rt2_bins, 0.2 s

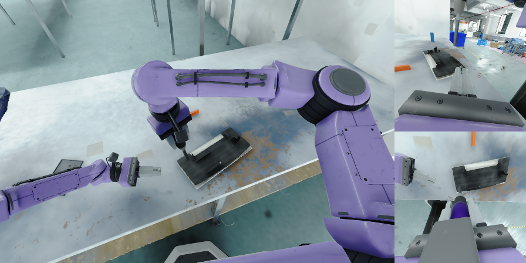R 428 3 250, 5 -15 -99, 50 -85 15, 37. L 421 96 77, -9 -99 -8, -99 9 -8, 2. Base. Camera 125 -10 665, 61 -8 -78, -14 -99 0

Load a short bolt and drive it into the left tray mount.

0 128 139 127 141 131 129 253 127 111 130 123 135 133 241 128 128 128
